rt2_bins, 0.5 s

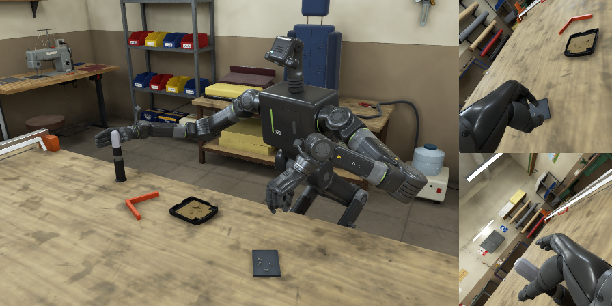R 611 -504 187, 59 81 4, 80 -59 9, 96, tips 15 -13 123, 21 106 124, 4 106 125, -12 106 121, -28 104 102. L 471 287 136, 0 0 -100, -88 48 0, 10, tips 15 -29 125, 15 -65 125, 7 -44 74, -10 -40 66, -21 -39 60. Base. Camera 1239 922 734, -62 -69 -39, -74 67 -2

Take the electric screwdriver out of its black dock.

0 148 170 127 128 128 127 0 128 128 128 128 128 128 128 128 128 128 128 128 128 128 128 128 128 128 128 128 128 229 128 128 128 128 128 128 128 128 128 128 128 128 128 128 128 128 128 128
